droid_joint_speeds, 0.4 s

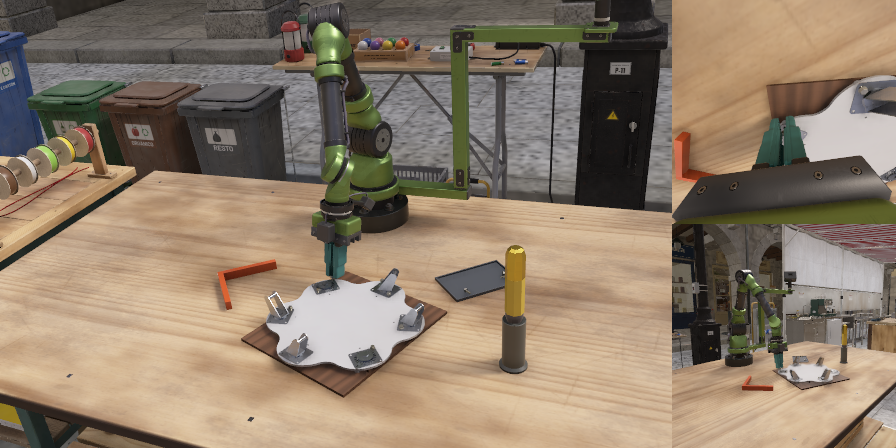R joints 18 17 29 136 -40 28 45, 317 29 38, 17 -6 -98, 24 97 -2, 8. Camera 1436 589 783, -80 -39 -45, -39 92 -10

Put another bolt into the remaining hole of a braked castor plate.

[-0.02, 0.02, -0.02, 0.00, -0.03, -0.02, 0.04, 0.94]
